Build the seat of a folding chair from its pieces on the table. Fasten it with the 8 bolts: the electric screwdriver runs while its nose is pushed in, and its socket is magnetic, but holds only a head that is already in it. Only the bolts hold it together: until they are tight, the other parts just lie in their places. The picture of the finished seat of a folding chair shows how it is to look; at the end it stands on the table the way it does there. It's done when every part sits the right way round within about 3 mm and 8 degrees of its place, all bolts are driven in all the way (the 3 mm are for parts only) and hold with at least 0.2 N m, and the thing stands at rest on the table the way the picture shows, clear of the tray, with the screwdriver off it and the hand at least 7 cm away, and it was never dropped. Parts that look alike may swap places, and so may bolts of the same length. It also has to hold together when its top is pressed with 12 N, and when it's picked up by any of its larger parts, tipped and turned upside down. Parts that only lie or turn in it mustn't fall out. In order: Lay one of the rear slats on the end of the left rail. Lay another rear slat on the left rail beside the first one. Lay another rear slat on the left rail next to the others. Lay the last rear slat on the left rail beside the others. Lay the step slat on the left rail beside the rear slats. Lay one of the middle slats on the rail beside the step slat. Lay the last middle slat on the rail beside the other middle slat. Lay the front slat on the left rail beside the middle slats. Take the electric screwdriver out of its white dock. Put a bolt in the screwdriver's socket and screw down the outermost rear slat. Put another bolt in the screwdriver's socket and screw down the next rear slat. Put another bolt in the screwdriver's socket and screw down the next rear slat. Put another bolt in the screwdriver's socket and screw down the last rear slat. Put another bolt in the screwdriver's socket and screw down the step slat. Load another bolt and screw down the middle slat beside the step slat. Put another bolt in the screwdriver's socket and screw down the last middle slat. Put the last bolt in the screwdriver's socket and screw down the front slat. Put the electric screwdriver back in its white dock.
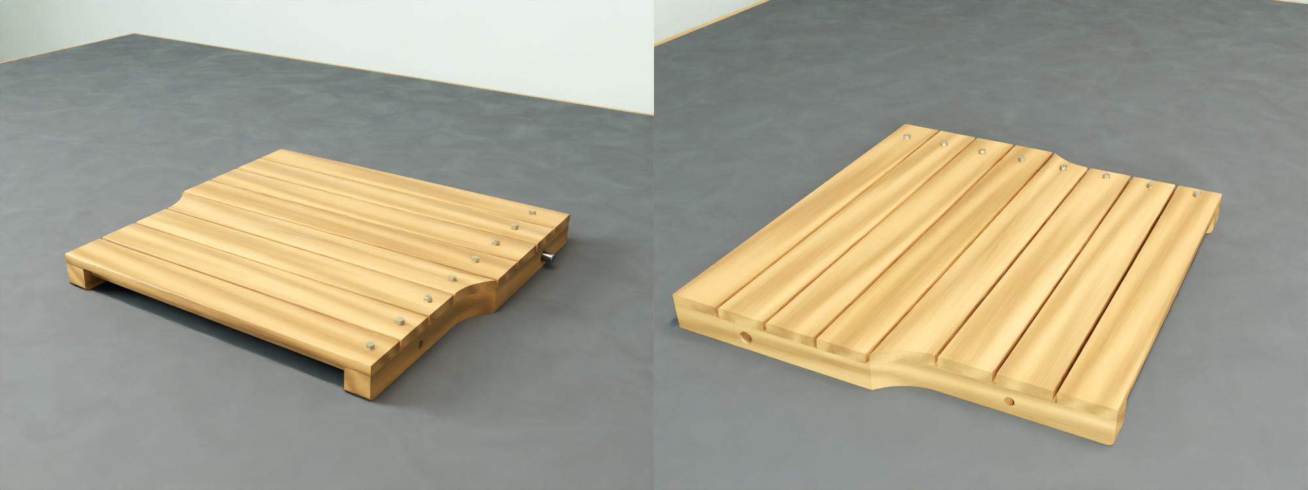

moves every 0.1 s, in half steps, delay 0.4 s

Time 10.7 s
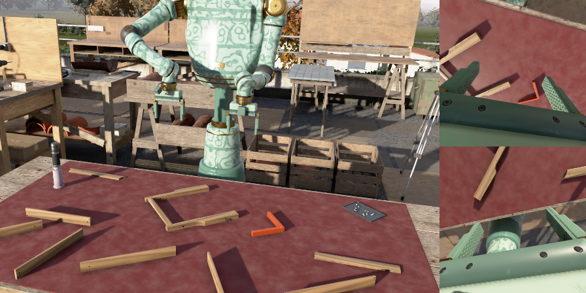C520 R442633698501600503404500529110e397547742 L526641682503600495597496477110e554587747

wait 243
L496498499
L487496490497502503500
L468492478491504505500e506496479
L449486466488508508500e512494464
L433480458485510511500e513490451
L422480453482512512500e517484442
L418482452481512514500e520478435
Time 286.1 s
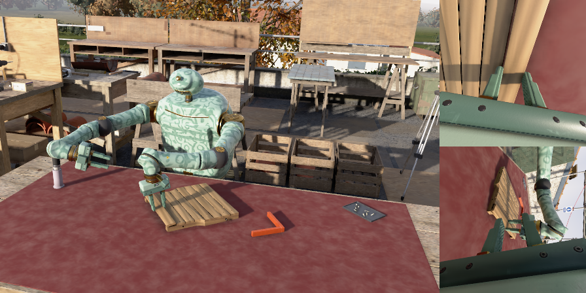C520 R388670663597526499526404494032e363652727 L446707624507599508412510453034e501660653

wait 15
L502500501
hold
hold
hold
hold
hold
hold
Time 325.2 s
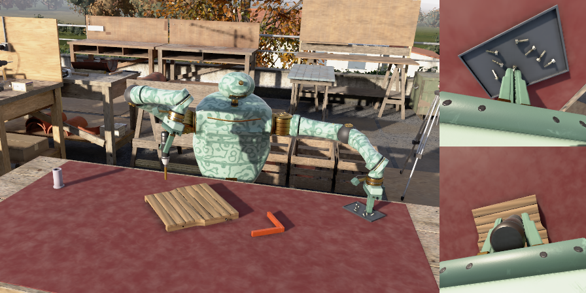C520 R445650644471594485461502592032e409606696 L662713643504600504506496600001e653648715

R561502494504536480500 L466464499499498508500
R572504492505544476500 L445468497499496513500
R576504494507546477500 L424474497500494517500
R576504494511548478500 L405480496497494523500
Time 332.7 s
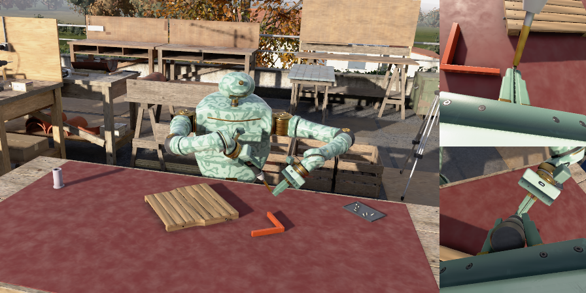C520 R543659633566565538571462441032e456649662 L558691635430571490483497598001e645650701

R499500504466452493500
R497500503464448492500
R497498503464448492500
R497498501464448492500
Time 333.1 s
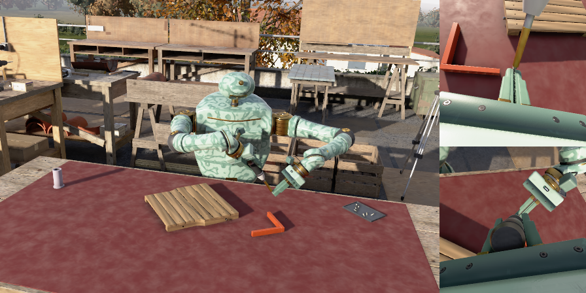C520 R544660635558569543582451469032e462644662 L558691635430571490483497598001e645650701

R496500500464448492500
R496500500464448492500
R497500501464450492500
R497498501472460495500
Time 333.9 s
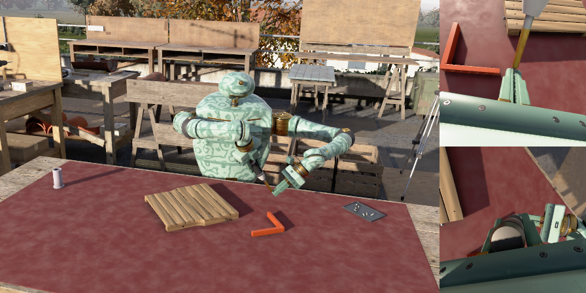C520 R541661637535586538568449552032e474630665 L558691635430571490483497598001e645650701

hold
hold
hold
hold
hold
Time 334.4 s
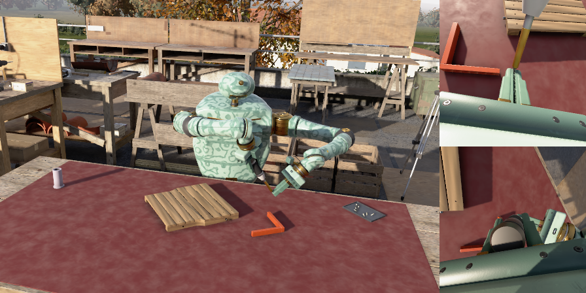C520 R541661637533587537564451558032e475630666 L558691635430571490483497599001e645650701

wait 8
R497494501
R496494500
R497494501
R499496502502506501500
R501498503510518502500
R501500503520530504500
R503498503530542506500
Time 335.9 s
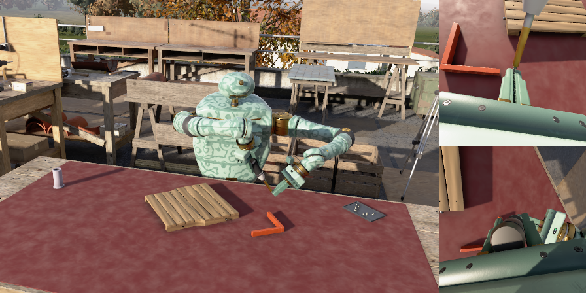C520 R541661637533587537564451558032e475629666 L558691635430571490483497598001e645650701

R503494503535550505500
R503494503535552505500
R501496503536552506500
R503496503536550506500
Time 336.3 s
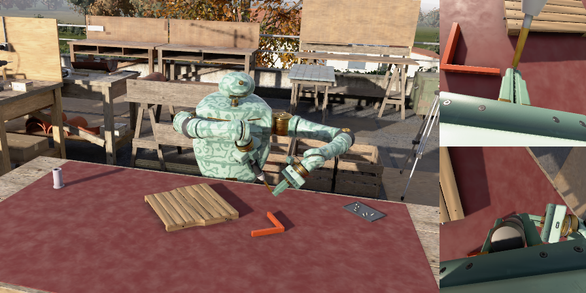C520 R542661637539582541577446535032e474632665 L558691635430571490483497598001e645650701

R504496501536550508500
R504496501536552508500e461548495
R504496501533550505500
R502498501526540504500
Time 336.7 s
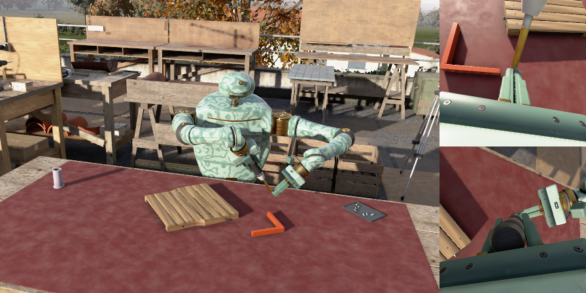C520 R543660635553573544584447488031e466639663 L558691635430571490483497598001e645650701

R502496501520526504500
R501498503510512502500
hold
hold
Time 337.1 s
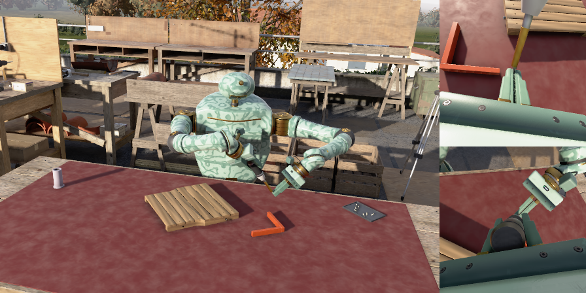C520 R544660633565565539573460445032e458648662 L558691635430571490483497598001e645650701

hold
R501498503
hold
hold
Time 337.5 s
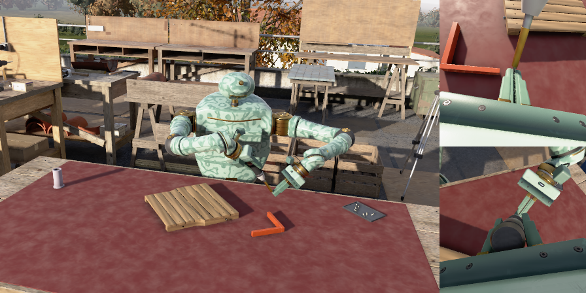C520 R544660633566565539572461442032e457650662 L558691635430571490483497598001e645650701

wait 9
R499496502
R499494502
hold
R499496502498498499500
R499498502490486498500
R499500504480472496500
R500500504473460493500
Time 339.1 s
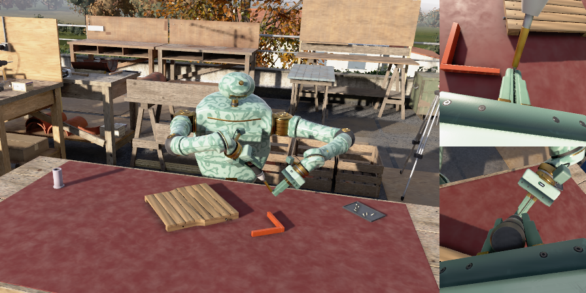C520 R544660633566565539572462442032e457649662 L558691635430571490483497598001e645650701

R499500504466452493500
R497500503464448492500
R497500503464448492500
R497500501464448494500
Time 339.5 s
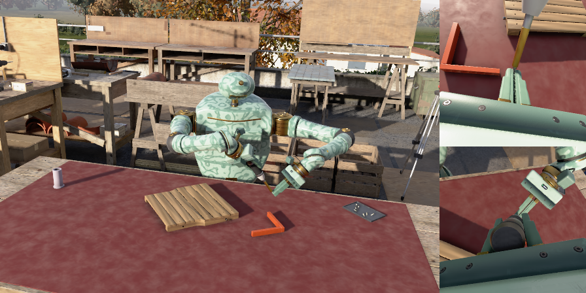C520 R544660634561567541579455458032e461645662 L558691635430571490483497598001e645650701

R497500501462448493500
R497500501462448493500
R496498499466450493500
R496498499472460495500
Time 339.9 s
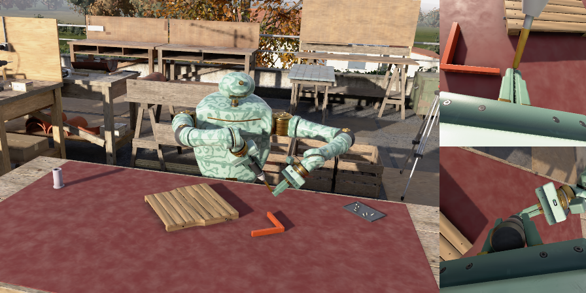C520 R543660636548576544583445503032e470636664 L558691635430571490483497598001e645650701

R497498501478470495500
R497496501488484497500
hold
hold
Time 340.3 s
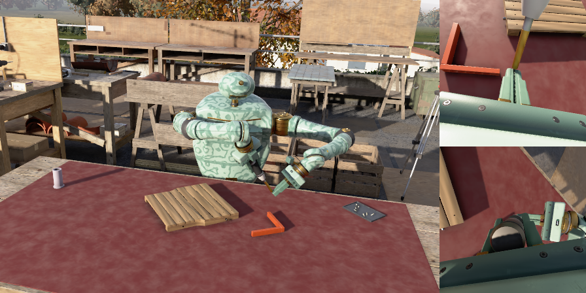C520 R542661637536585539571448548032e475631665 L558691635430571490483497598001e645650701

hold
hold
hold
hold
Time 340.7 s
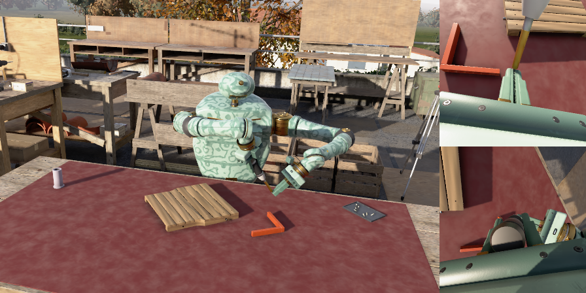C520 R541662637533587536564451559032e475630665 L558691635430571490483497598001e645650701

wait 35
L499500502500500500515
L499500502500500500511
hold
hold
L504496501
L507490503
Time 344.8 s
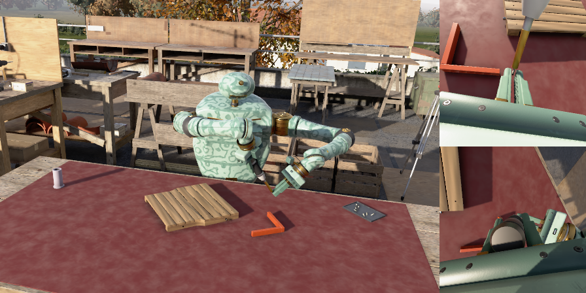C520 R541662637533587536565451559032e475630665 L558691635430571490483497598013e645650701

R497498501 L517486505498500499500
R496498500498496499500 L531482508498502495500
R492498499495490502500 L548484509497506490496
R486496498487482506500 L567490510495512485500
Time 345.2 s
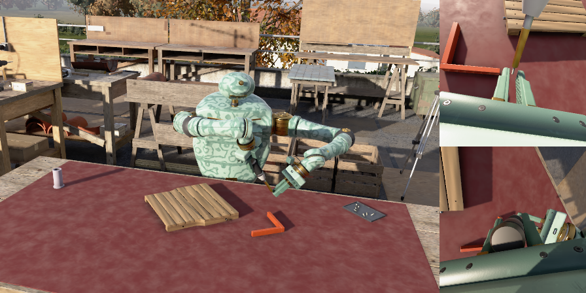C520 R541662637533587536565451559032e475630665 L559690636430571490483497598012e646650701

R478498495478470511500 L582500511491516479500
R467500491472460515500 L592508511489518474500
R461500489471452518500 L597516511490520472500
R458498487472446521500 L598518514490522470500
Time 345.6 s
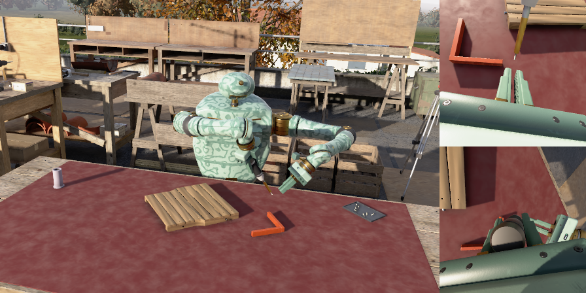C520 R539662637529589534561455566032e475628666 L569688637434575491487500599007e649648706

R458498487473444524500 L601520513490524470500
R458498487477444525500 L601520513493524469500
R458498487480446529500 L601520511495524470500
R459498490482448529500 L603516512495526470500
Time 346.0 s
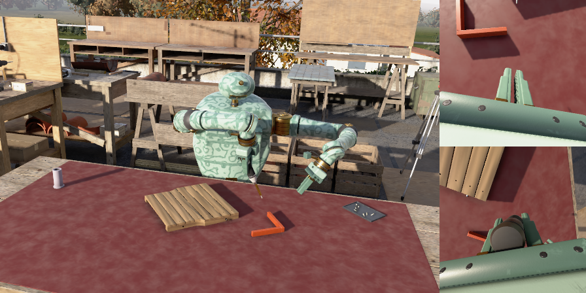C520 R528664634503598518532482593032e476622668 L593691640452587494506510599007e652647713

R464500492487452527500 L605516512497526471500
R471504492491462522500 L605514512497526471500e504492512
R479510494493474517500 L602514513499526470500
R489512500496486509500e495506496 L602514513499526470500
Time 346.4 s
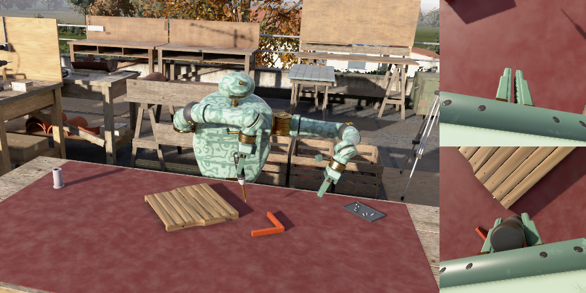C520 R519665631480598501498499600032e474615670 L612695643468595497524511596007e654647717

R497512503499494504500 L599518512500526472500e502504505
R500506500 L585520508502524475500
L567520510502518479500
R500502504 L546528508502512486500
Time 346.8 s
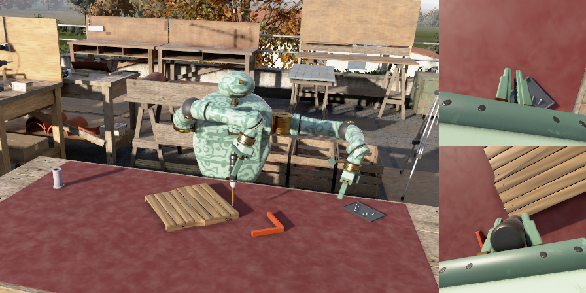C520 R513668630468594490477502597032e473614671 L637700647491600500546504588007e655647720

L528528500501508492500
L513522501500504496500
L502512501
hold
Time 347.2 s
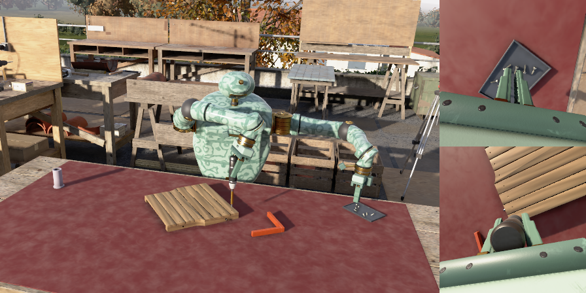C520 R514669630468594490476502597032e473614671 L651706648503600502557497582007e655647720

hold
R499496502
hold
hold
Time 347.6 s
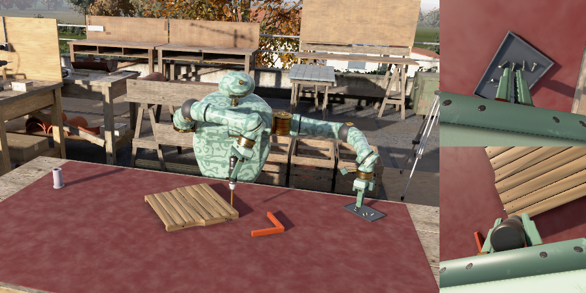C520 R513668630468594490476502597032e473614671 L652708648505600502558496581007e654648720

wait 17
L500500500
R499500502 L500502500
R499504502 L499506502
R499506502 L499510502
R500508500 L501512503
R500506500 L502512501
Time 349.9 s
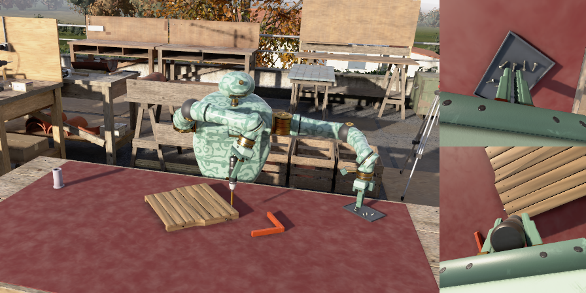C520 R513669630468594490477502597032e473614671 L652709648505600502558496581007e654648720

R499504502 L502510501
R499502502
R499500502 L499500502
L500500500
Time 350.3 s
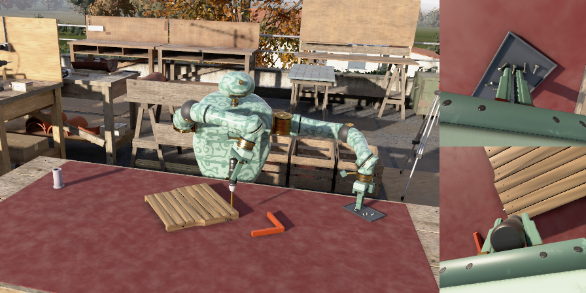C520 R513671630468594490476502597032e473615670 L652712648505600502558496581007e654649720

R499498502499500502500
hold
hold
hold
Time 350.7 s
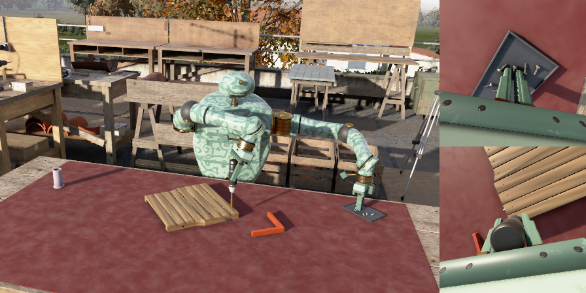C520 R513672630468594490476502597032e472615670 L652713648505600502558496581007e654649720

hold
hold
hold
hold
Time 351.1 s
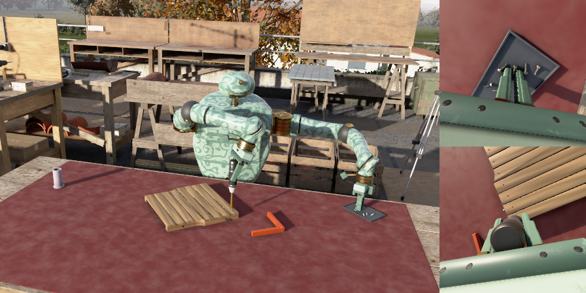C520 R513672630468594490476502597032e473615670 L652712648505600502558496581007e654649720

hold
L499498502
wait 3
L499498502500500500503
R499498502 L499498502500500500503
R501502503 L499498502500500500497
R501506503 L499500502
R499508502 L499502502
R499510502 L499502502
R499510502
